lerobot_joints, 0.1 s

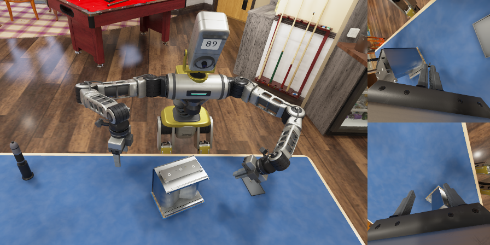R joints 105 70 -87 104 -81 105 -38, 405 -352 1022, 0 0 -100, -95 30 0, 72. L joints 88 43 -95 83 -52 81 1, 443 136 915, -34 -52 -79, 44 65 -62, 6. Torso joints 366. Base. Camera 1084 -290 1759, -75 18 -63, 15 98 11
{"right_j1.pos": 105.2, "right_j2.pos": 70.1, "right_j3.pos": -87.3, "right_j4.pos": 103.8, "right_j5.pos": -80.8, "right_j6.pos": 105.0, "right_j7.pos": -37.7, "right_grip.pos": 65, "left_j1.pos": 88.2, "left_j2.pos": 43.2, "left_j3.pos": -94.9, "left_j4.pos": 83.1, "left_j5.pos": -52.5, "left_j6.pos": 80.9, "left_j7.pos": 0.8, "left_grip.pos": 5, "t1.pos": 366.0, "forward.pos": 0.0, "left.pos": 0.0, "turn_left.pos": 0.0}

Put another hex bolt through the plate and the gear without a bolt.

{"right_j1.pos": 105.3, "right_j2.pos": 70.1, "right_j3.pos": -87.3, "right_j4.pos": 103.7, "right_j5.pos": -80.8, "right_j6.pos": 105.0, "right_j7.pos": -37.7, "right_grip.pos": 65, "left_j1.pos": 85.4, "left_j2.pos": 41.6, "left_j3.pos": -90.6, "left_j4.pos": 80.4, "left_j5.pos": -49.6, "left_j6.pos": 82.6, "left_j7.pos": -12.9, "left_grip.pos": 0, "t1.pos": 366.0, "forward.pos": 0.1, "left.pos": 0.0, "turn_left.pos": 0.0}
